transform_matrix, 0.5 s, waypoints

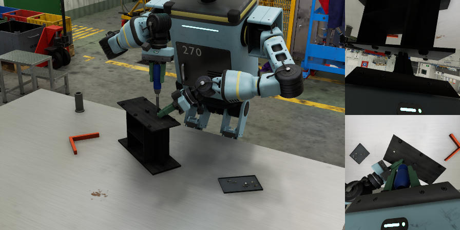R 459 -10 351, 13 3 -99, 24 -97 0, 29. L 450 1 205, 42 -72 -56, 86 50 0, 2. Base. Camera 1841 858 966, -78 -45 -42, -50 86 1
right matrix: 0.962 0.240 0.130 0.459 0.238 -0.971 0.034 -0.010 0.135 -0.002 -0.991 0.351; gripper: 0.029
left matrix: -0.282 0.863 0.419 0.450 0.483 0.505 -0.716 0.001 -0.829 0.001 -0.559 0.205; gripper: 0.002
base: 0.000 0.000 0.000

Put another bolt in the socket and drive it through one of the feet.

right matrix: 0.962 0.239 0.132 0.459 0.237 -0.971 0.032 -0.010 0.136 0.000 -0.991 0.351; gripper: 0.000
left matrix: -0.282 0.863 0.419 0.447 0.483 0.505 -0.716 0.006 -0.829 0.000 -0.559 0.209; gripper: 0.017
